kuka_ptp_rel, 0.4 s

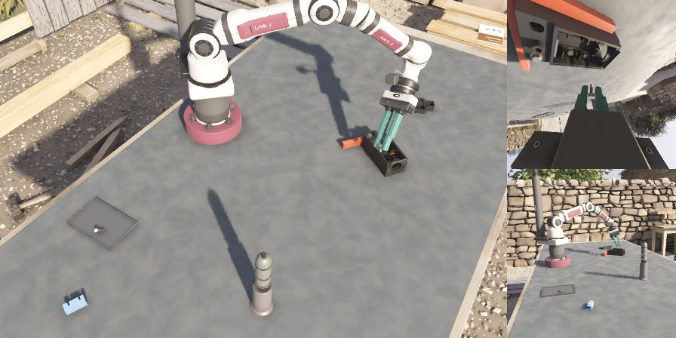R joints 13 66 56 -73 102 -56, 411 -260 93, -46 -57 -68, 51 -80 31, 13. Camera -66 -1007 880, 13 67 -73, 98 -18 0

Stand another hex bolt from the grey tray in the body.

PTP_REL {A1 -10.89, A2 2.89, A3 -1.40, A4 -3.39, A5 0.10, A6 -17.79}
GRIP(0.3)
